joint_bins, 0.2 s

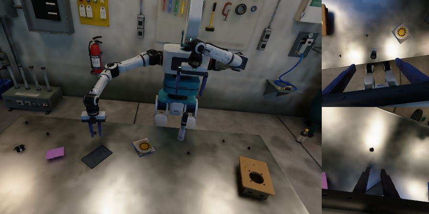R joints 70 58 -78 55 84 -80 -13, 515 -535 51, 0 0 -100, -16 99 0, 34. L joints 111 7 -80 76 108 -107 73, 441 -5 368, 0 0 -100, 0 -100 0, 128. Torso joints 354. Base. Camera 1338 -185 855, -83 3 -56, -3 100 9

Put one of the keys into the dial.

123 139 129 141 129 131 179 44 127 128 128 129 128 129 128 255 130 128 128 128
